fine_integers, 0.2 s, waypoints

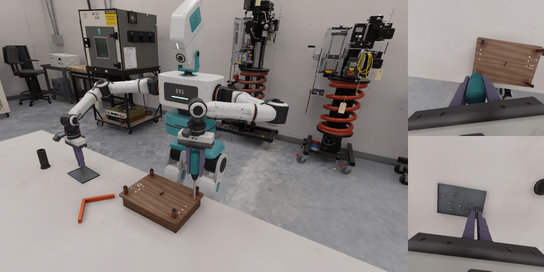R 457 -440 35, -5 1 -100, -9 -100 -1, 7. L 424 258 209, 1 0 -100, 25 -97 0, 37. Base. Camera 1070 628 687, -81 -42 -40, -48 88 4
45661,-44042,3548,-31298,1418,810,711,42439,25809,20851,31124,4013,147,3706,0,0,0

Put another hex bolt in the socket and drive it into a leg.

45538,-43988,2648,-31321,1608,927,856,42440,25809,20651,31128,4016,138,0,2,-2,-3
